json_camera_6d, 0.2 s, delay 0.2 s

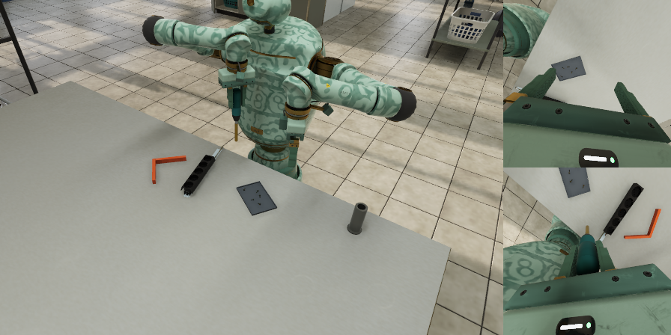R -51 -218 1163, -3 77 63, -93 22 -31, 32. L 119 -50 1003, -3 78 63, -10 63 -77, 110. Base. Camera 866, 3 -77 -63
{"right": {"position": [-0.051, -0.218, 1.163], "rotation": [0.376, 0.594, -0.711, -0.926, 0.216, -0.310], "gripper": 0.032}, "left": {"position": [0.119, -0.050, 1.003], "rotation": [0.994, 0.089, -0.061, -0.103, 0.625, -0.774], "gripper": 0.110}, "base": [0.000, 0.000, 0.000]}

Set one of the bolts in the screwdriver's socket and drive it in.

{"right": {"position": [-0.050, -0.219, 1.162], "rotation": [0.376, 0.595, -0.710, -0.926, 0.216, -0.310], "gripper": 0.022}, "left": {"position": [0.119, -0.050, 1.003], "rotation": [0.994, 0.089, -0.060, -0.103, 0.625, -0.774], "gripper": 0.110}, "base": [-0.001, -0.077, 0.003]}
